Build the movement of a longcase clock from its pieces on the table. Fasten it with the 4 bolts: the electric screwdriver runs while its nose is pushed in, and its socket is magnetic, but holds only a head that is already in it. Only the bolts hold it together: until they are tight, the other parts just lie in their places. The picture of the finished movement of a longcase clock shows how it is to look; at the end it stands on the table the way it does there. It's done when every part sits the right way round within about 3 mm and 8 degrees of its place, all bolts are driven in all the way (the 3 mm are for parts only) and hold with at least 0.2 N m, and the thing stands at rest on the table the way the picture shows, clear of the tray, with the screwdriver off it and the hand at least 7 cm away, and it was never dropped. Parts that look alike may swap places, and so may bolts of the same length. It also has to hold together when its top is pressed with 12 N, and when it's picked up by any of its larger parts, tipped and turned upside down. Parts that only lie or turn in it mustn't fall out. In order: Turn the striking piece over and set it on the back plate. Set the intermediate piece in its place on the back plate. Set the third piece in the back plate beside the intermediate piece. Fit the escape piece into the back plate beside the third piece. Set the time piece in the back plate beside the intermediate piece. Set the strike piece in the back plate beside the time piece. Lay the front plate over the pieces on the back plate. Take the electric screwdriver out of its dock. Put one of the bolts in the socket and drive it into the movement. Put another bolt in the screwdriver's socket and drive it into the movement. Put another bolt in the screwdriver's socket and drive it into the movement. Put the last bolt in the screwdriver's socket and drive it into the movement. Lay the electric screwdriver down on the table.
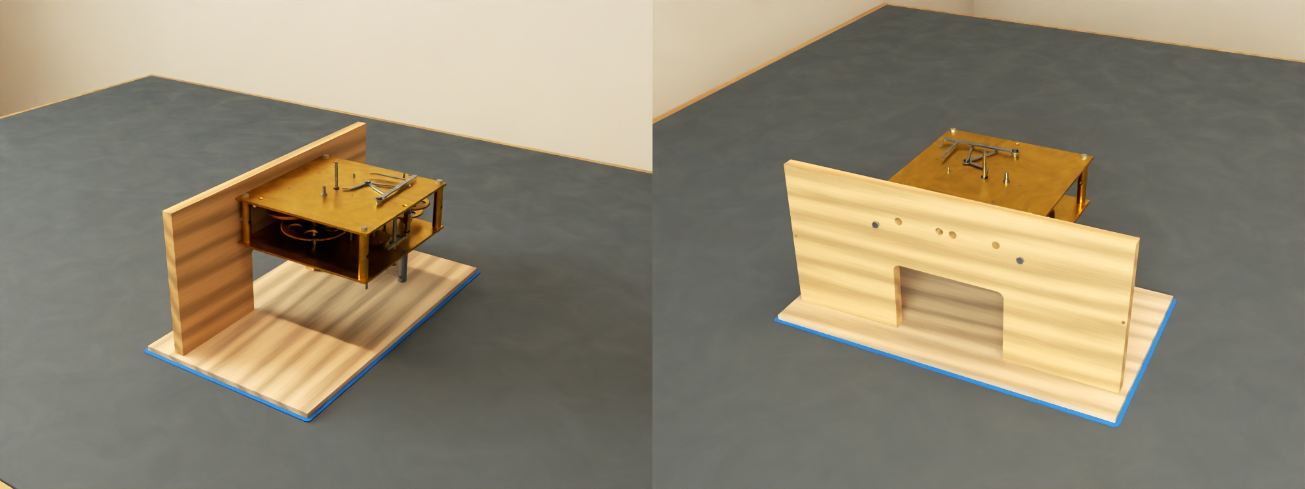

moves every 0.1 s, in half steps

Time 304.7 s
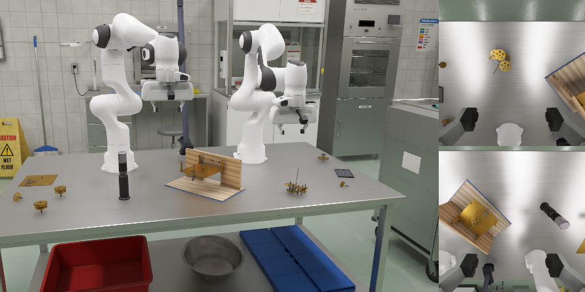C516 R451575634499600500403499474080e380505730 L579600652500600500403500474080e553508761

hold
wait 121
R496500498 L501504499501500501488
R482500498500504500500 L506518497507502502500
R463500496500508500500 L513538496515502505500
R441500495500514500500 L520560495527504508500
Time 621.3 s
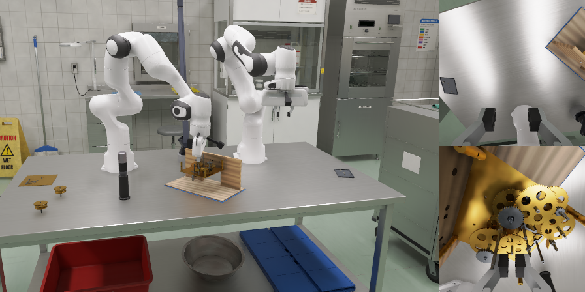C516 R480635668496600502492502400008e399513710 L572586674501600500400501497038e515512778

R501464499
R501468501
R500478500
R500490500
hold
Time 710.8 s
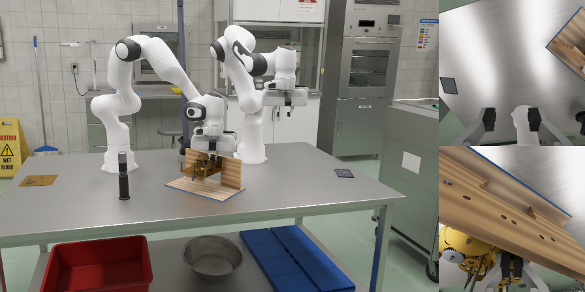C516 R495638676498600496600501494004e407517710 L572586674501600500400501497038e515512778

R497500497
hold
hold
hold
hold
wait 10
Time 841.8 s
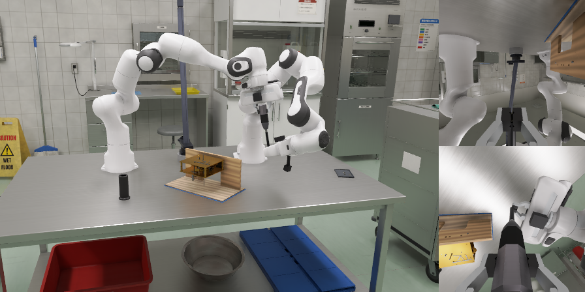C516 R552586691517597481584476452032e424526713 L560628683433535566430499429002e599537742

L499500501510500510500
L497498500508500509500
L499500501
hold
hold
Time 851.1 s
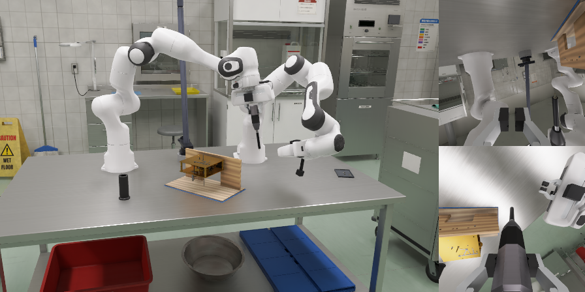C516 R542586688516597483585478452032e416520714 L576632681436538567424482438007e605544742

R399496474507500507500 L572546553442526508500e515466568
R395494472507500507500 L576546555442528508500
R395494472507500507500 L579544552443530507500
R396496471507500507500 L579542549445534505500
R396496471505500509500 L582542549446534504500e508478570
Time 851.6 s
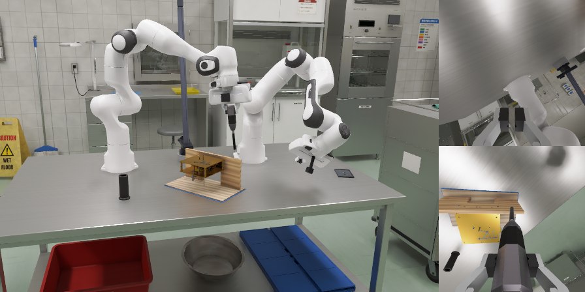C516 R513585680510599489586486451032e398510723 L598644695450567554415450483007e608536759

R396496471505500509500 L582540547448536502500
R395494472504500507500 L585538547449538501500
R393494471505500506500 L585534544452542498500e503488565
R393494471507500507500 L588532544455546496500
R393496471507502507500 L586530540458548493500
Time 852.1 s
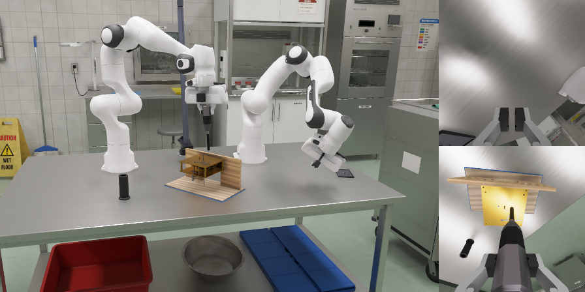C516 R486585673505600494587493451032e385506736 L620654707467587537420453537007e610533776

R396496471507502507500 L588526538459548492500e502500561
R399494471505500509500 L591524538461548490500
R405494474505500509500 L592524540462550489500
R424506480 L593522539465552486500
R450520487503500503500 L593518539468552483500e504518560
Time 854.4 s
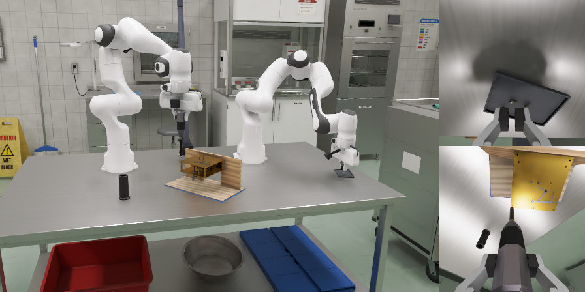C516 R461590666499600499587500451032e376506745 L659662723501600499473501596007e612540803

R501506499501500501500
R500508497
R502508496
R503506497
R501504499
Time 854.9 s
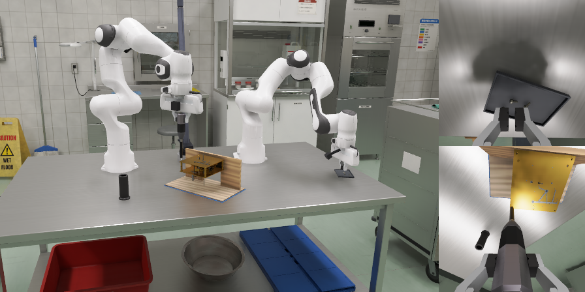C516 R461592666499600499587501451032e377505744 L659662723501600499473501596007e612540803

R500502500
hold
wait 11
R500500500
R500502500
hold
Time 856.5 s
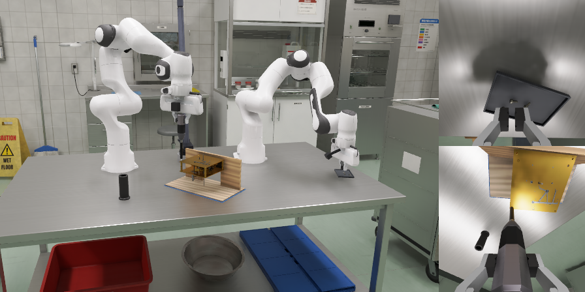C516 R461593666499600499587501451032e377505743 L659662723501600499473501596007e612540803

hold
R500500500
hold
R500502500
hold
hold
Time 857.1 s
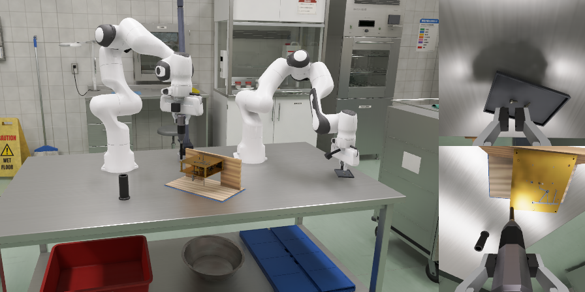C516 R461594666499600499587501451032e378505743 L659662723501600499473501596007e612540803

R501500499
hold
R500500500
hold
R500500500
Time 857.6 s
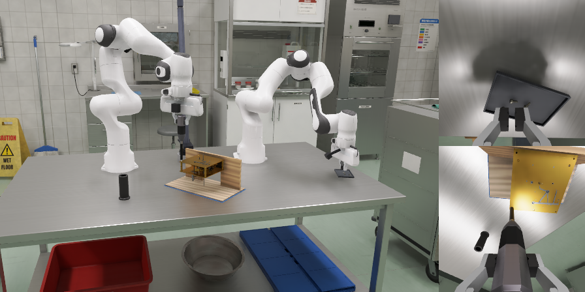C516 R461594666499600499587501451032e378505743 L659662723501600499473501596007e612540803

hold
R500500500
hold
R500500500
hold
hold
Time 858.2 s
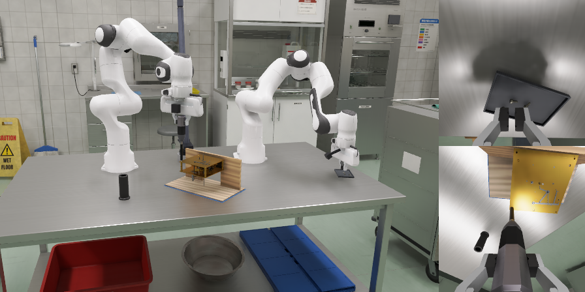C516 R462595666499600499587501451032e378505743 L659662723501600499473501596007e612540803

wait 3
R500502500
R500506500
R500506500
R500506500
R500508500
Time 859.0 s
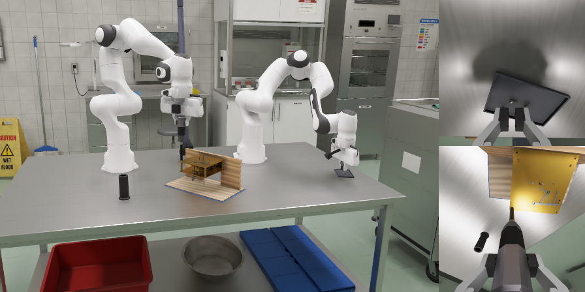C516 R462596666498600500587501451032e378505742 L659662723501600499473501596007e612540803

hold
hold
R500506500
R500508500
hold
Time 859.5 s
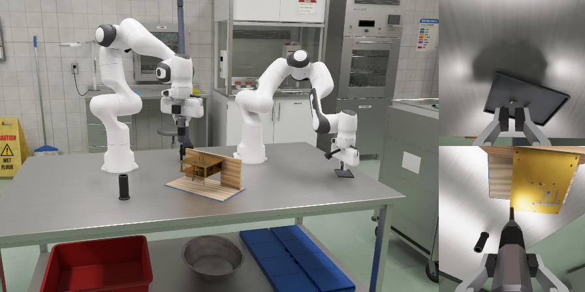C516 R462596666498600500587502451032e378505742 L659662723501600499473501596007e612540803

hold
hold
hold
R500508500
hold
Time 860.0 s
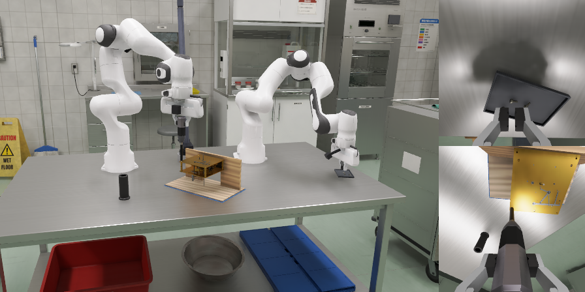C516 R462596666498600500587502451032e378505742 L659662723501600499473501596007e612540803

hold
hold
R500508500
hold
hold
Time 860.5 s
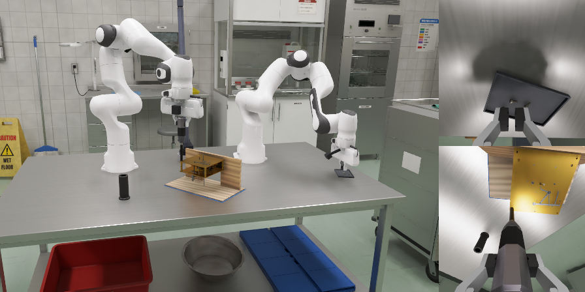C516 R462596666498600500587502451032e379505742 L659662723501600499473501596007e612540803

hold
R499508501
hold
hold
R500508500
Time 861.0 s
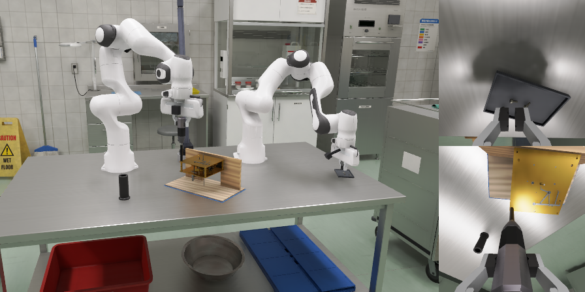C516 R462597666498600499587501451032e378505742 L659662723501600499473501596007e612540803

hold
hold
hold
R500508500
hold
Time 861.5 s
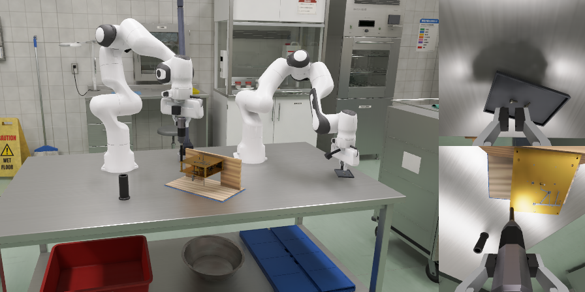C516 R462597666498600499587501451032e379505742 L659662723501600499473501596007e612540803

hold
hold
hold
hold
hold
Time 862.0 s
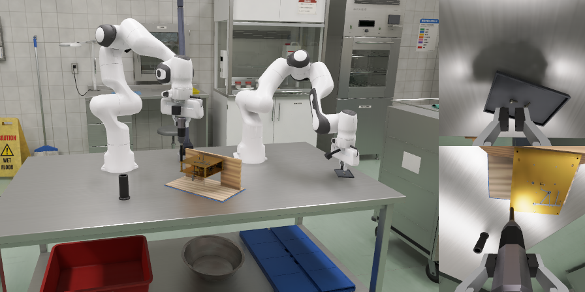C516 R462597666498600499587501451032e379505742 L659662723501600499473501596007e612540803

Re482498478
hold
hold
hold
hold
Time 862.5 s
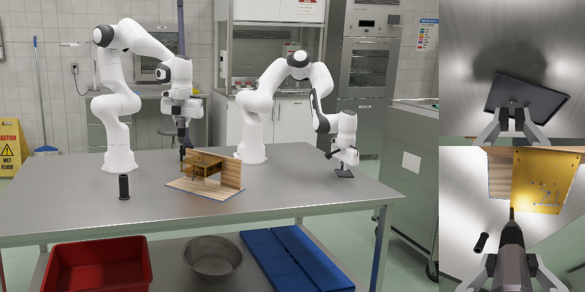C516 R462597666498600499587501451032e376505739 L659662723501600499473501596007e612540803

hold
hold
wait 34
R500504500 L500500500500496500500
R500496500 L500504497500488500500
R500484500 L502508496500478500500
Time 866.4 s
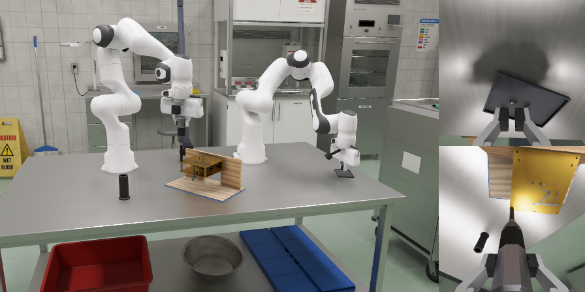C516 R462596666498600500587501451032e376505739 L659662723501600499468501595007e612540802

R500468500 L502510496500464500500e506504492
R500450500 L502512496500452500500
R500452500 L502516493500448500500
R500466500 L502516493500452500500
L503514497500460500500
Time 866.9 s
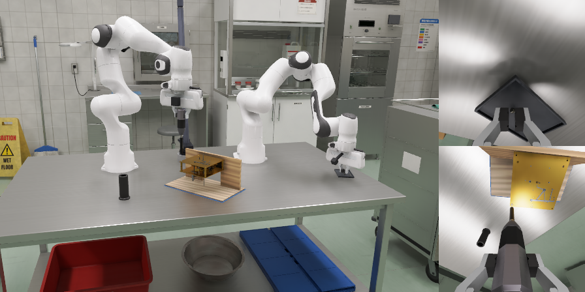C516 R461587666499600499587501451032e374505742 L660666721500600499432501573007e613540798

L501512499500472500500
R500498500 L500512497500486500500e507508496
L500512497
L500508500
hold
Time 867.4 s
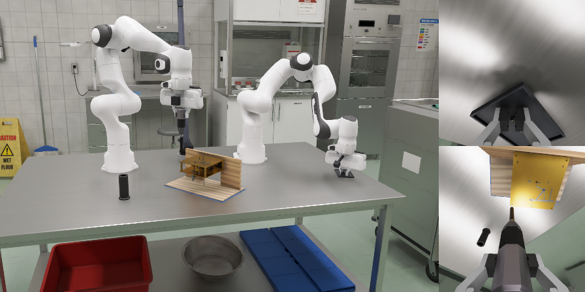C516 R461587666499600499587501451032e374505742 L660669721500600499425501566007e615542797

hold
L500500500
hold
hold
hold
hold
hold
hold
hold
hold
hold
L499502501
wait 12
L500502500
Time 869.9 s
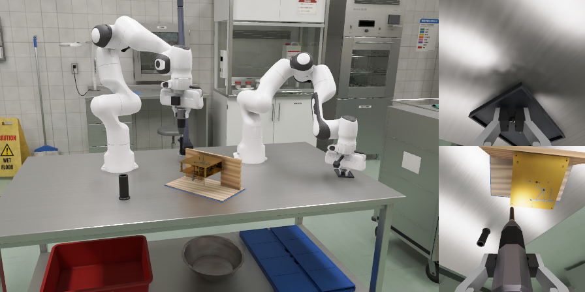C516 R461587666499600499587501451032e374505742 L660669721500600499425501567007e615542797

hold
L500502500
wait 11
L500500500500500500497
hold
hold
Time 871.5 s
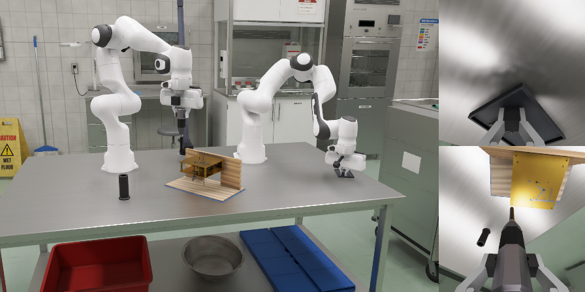C516 R461587666499600499587501451032e374505742 L660669721500600499425501567000e615542797

hold
hold
hold
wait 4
L500498500500500500510
L500490500
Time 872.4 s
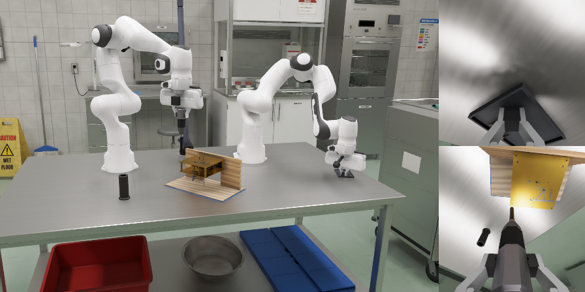C516 R461587666499600499587501451032e374505742 L660669721500600499425501567000e615542797

L500480500
L500472500
L500470500
L500474500
L500482500
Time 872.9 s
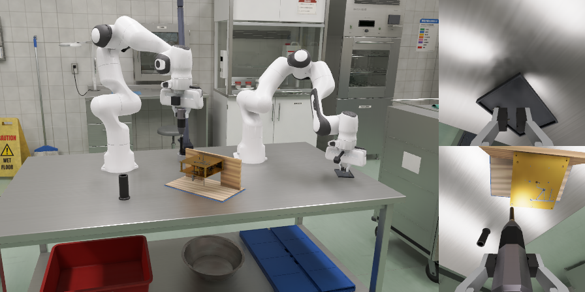C516 R461587666499600499587501451032e374505742 L660663721501600499425501567010e612538798

hold
hold
hold
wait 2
L500498500500496500500
L503492500501486499500e497496503
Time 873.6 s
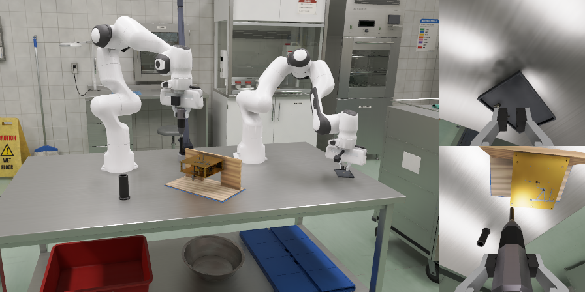C516 R461587666499600499587501451032e374505742 L660662721500600499425501566010e611537798

L503482500501474499500
L504474502500460500500
L504466502500450500500
L504464502500448500500
L504468499500452500500
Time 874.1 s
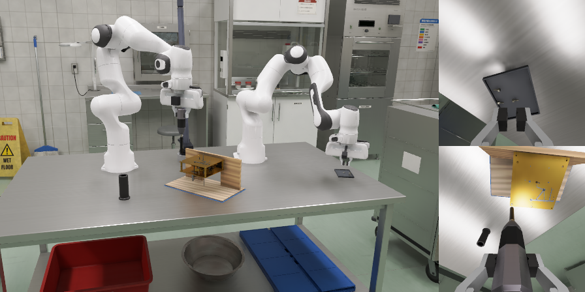C516 R461587666499600499587501451032e374505742 L661655721501600500406501535010e607532796

L503478500500464500500
L503486500501478501500
hold
L500498500500498500500
hold
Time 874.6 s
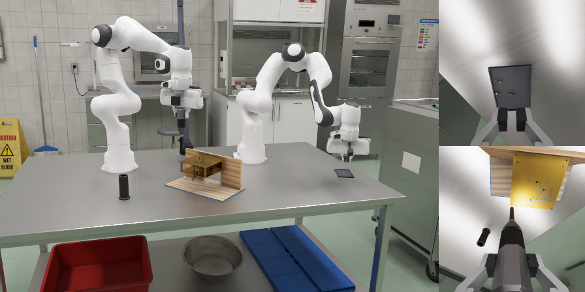C516 R461587666499600499587501451032e374505742 L661651722500600501401500516010e605529794

hold
hold
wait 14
L500500500500506500503
L500504503500518500500e505508511
L501506507500532500497
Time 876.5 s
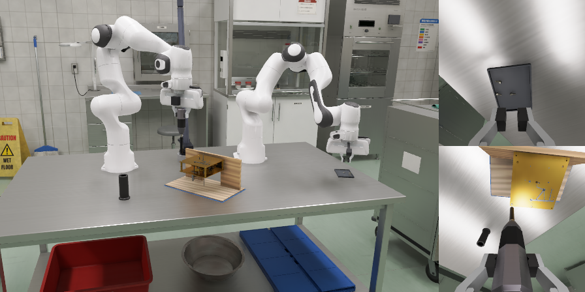C516 R461587666499600499587501451032e374505742 L661652722501600501403500525013e605529795

L500510511500548500500
L500510511500558500500
L498514513500562500500
L500514511500562500500e510520526
L500514511500562500500
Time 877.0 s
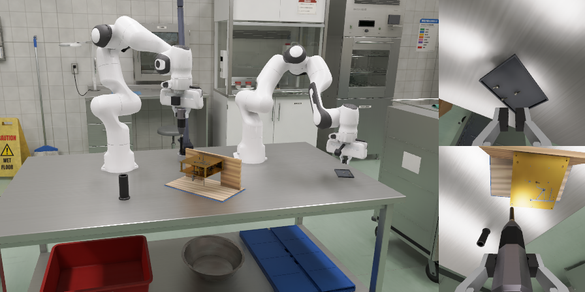C516 R461587666499600499587501451032e374505742 L661655725501600500430500571008e607533801

L498514513500562500500
L498512513500562500500
L498512513501562501500e508520526
L500512511501562501500
L498514513499562501500
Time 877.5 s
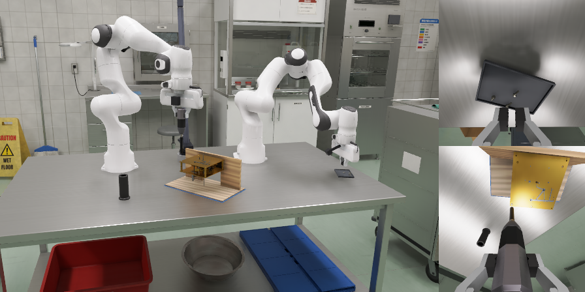C516 R461587666499600499587501451032e374505742 L661658728501600500480500598008e609538807

L500512511499562501500
L498512513500560500500
L498512510500560500500e504516519
L500512511500552500500
L500508508500536500500
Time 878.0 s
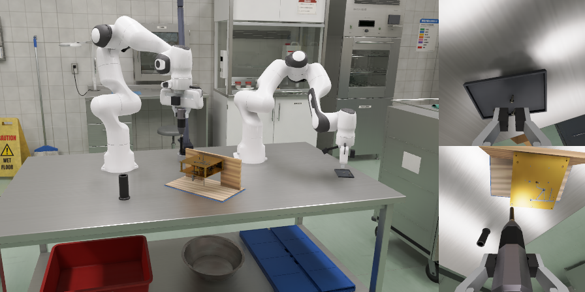C516 R461587666499600499587501451032e374505742 L661661731500600500532500595008e610542812

L500504503500522500500
L500502503
hold
hold
hold
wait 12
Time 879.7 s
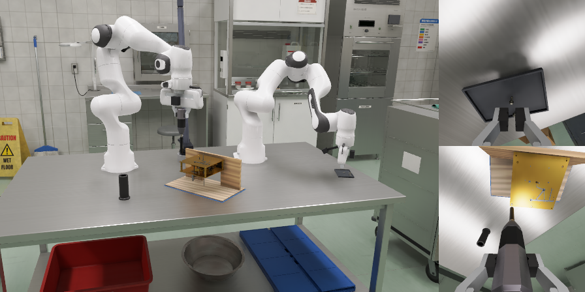C516 R461587666499600499587501451032e374505742 L660662731500600500537500593008e610542812

L500508500500504500500
L500518500500510500500
L500526500500512500500
L501524499500510500500
L500522500500506500500e511518503
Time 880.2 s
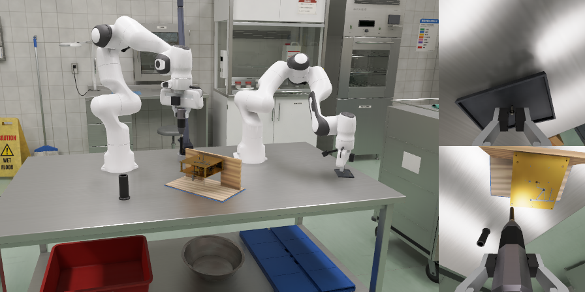C516 R461587666499600499587501451032e374505742 L661667731500600500545500590008e612545812

L500516500
L500510500
hold
hold
L500500500
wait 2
L500500500500502500500
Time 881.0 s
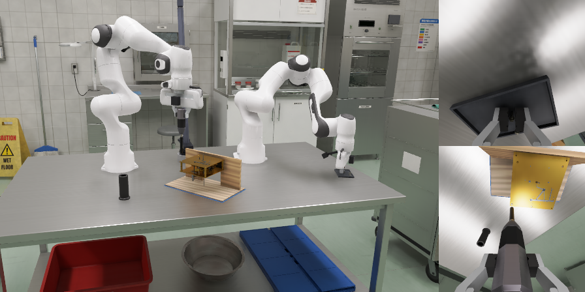C516 R461587666499600499587501451032e374505742 L661669731500600500545500589008e613547812

hold
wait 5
L500502500
L500504500
hold
hold
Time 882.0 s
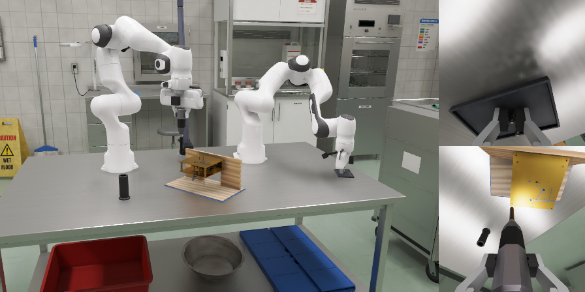C516 R461587666499600499587501451032e374505742 L661669731500600500546500589008e613548812

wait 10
L500500500500500500497
hold
hold
hold
L500500500500500500497
hold
